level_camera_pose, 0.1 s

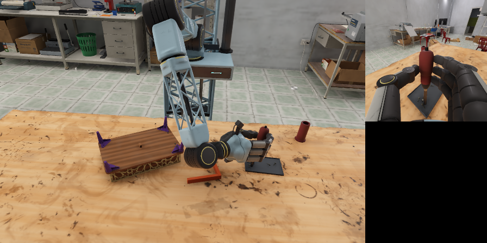R 297 561 720, 84 16 52, 52 3 -85, 29, tips 0 -27 175, 30 25 177, 0 26 177, -30 24 178. Camera 702, 1 56 83, 100 -2 0
R574640430584516552552503415029t500500500i500500500m500500500r500500500

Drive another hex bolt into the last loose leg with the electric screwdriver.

R574639430584516552552503415014t500519493i500489497m500489496r500489496
